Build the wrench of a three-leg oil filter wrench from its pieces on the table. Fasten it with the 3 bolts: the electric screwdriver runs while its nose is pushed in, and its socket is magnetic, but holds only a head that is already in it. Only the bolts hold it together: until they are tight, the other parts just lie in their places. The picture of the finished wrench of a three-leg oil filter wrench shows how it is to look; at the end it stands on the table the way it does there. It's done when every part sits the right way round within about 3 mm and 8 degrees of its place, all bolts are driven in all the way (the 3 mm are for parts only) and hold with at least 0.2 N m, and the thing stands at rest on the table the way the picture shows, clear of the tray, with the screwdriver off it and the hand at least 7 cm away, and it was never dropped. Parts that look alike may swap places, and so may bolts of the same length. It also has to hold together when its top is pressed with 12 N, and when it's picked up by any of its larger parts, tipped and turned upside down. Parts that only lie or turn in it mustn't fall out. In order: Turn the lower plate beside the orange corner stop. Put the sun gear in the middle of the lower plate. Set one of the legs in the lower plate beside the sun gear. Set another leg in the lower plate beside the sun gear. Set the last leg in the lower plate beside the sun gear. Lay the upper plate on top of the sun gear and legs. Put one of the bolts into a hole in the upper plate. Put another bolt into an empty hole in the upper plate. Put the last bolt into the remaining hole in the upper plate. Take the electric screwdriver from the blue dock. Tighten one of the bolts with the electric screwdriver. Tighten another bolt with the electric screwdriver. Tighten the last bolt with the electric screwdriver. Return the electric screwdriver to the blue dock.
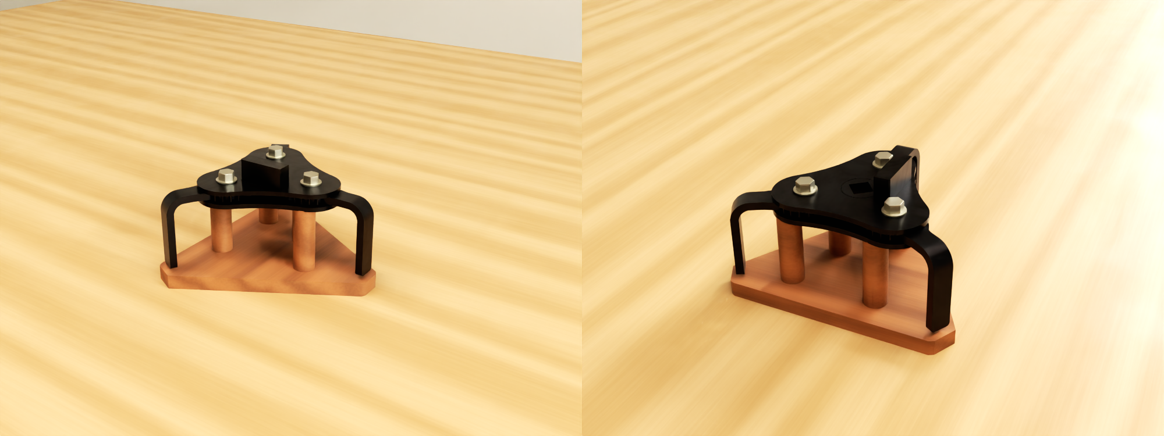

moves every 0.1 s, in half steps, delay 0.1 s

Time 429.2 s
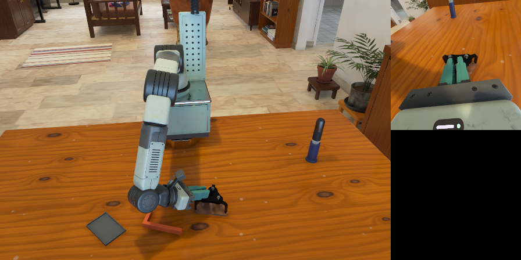C533 R507687439581536546550498414010e474600458

R496502499507502485500
R498504498504500491500
R498506500
R500508500
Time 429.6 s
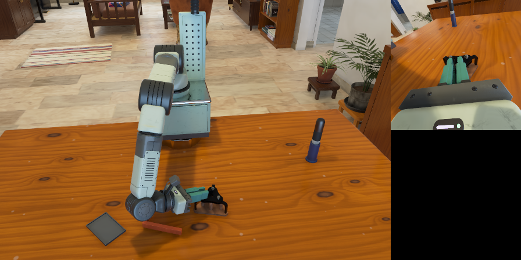C533 R507687438584525547549498413010e470607457

R500508500
R500508500
R500506500
R500506500
